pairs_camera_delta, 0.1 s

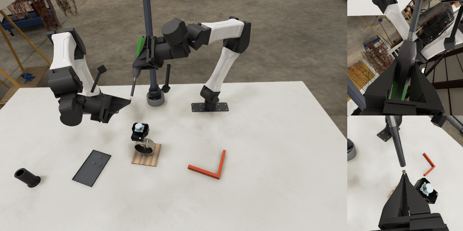R -174 -54 681, 85 20 49, 47 13 -87, 2. L -136 -185 679, -91 -3 41, -40 -4 -91, 30. Camera 717, -3 -66 -75

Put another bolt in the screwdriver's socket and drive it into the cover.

R: position x=+0 y=-1 z=+0 grip=-2 | L: position x=+0 y=+0 z=+0 grip=-10
